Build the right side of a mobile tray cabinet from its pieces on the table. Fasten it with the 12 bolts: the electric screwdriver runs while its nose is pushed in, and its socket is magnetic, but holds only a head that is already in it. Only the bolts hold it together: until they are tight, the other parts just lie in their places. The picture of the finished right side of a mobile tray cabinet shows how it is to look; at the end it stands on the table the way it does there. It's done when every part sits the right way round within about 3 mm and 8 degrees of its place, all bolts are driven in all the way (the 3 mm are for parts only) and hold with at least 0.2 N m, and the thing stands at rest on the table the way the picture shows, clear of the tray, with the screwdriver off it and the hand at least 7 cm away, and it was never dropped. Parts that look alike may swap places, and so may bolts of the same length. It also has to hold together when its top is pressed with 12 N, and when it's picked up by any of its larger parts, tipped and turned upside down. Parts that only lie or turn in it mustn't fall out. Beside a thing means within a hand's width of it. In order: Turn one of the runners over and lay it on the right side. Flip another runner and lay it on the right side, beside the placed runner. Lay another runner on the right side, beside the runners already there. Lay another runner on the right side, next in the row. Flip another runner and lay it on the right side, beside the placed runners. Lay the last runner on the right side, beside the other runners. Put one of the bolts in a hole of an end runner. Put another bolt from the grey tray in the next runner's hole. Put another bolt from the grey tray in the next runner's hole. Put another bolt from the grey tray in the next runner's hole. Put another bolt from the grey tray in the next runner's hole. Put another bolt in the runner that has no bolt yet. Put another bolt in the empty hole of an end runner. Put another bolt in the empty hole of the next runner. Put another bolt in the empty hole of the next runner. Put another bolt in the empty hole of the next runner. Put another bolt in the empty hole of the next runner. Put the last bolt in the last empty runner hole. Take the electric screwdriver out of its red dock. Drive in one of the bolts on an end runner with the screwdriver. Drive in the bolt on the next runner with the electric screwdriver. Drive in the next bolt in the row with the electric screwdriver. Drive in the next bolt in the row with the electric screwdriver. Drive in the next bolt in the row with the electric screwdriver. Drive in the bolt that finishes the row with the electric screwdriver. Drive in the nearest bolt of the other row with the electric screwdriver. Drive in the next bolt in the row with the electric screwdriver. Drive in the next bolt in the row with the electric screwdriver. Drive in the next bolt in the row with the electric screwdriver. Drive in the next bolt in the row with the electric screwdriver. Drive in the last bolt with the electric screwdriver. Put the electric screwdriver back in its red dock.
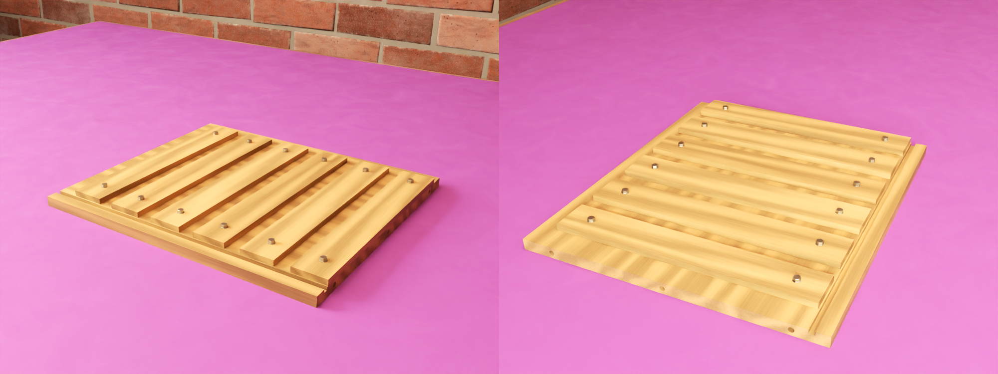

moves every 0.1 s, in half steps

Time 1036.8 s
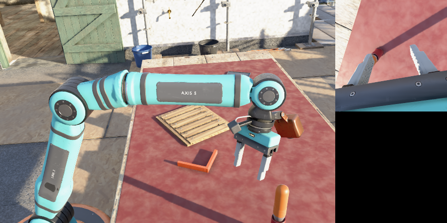C529 R542647417480597483438501578071

R607404468516520474500
R603410465516518474510
R594428465514516478500
R584452467513514480504
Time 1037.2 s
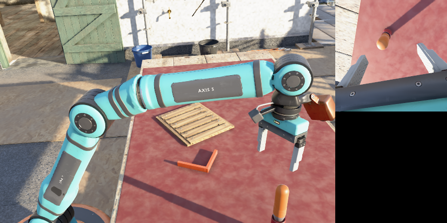C529 R560632411493600495447501585100

R566486476508512485500
R548516485505510488500
R530546492
R516562497
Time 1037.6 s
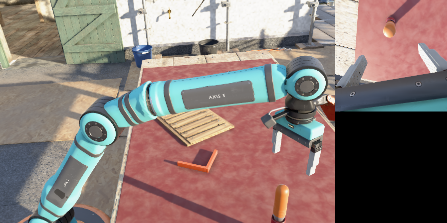C529 R568634408499600498452501588100

R506564499
R501552502
R497532504
hold
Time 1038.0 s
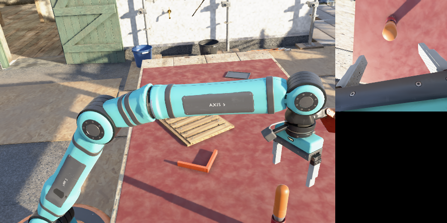C529 R569643408499600498452501588100

R496506502
hold
hold
hold
hold
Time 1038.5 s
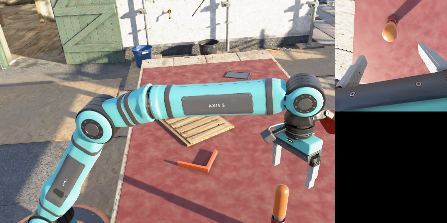C529 R569643408499600498452501588100

R499496503
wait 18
R496500502502500499491
R488506499
R479520495500500500470
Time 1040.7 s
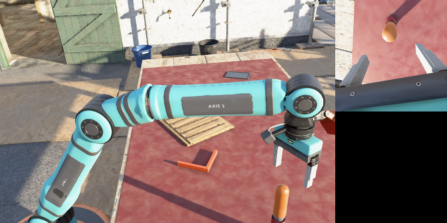C529 R568644408500600499452501588080

R471540490
R467564487500500500487
R471586490
R477596494499500498495
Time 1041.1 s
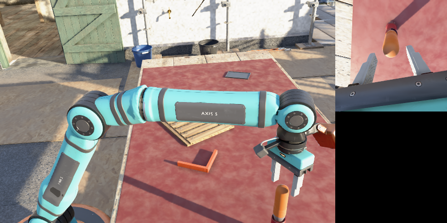C529 R564654406499600499452501588052

R488600499
R494590501
R497570504500500500500
R499550503
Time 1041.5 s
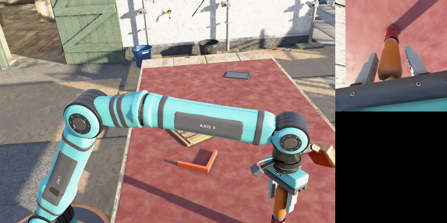C529 R563667406500600498452501588052

hold
R501512502
hold
R499498503500500500460
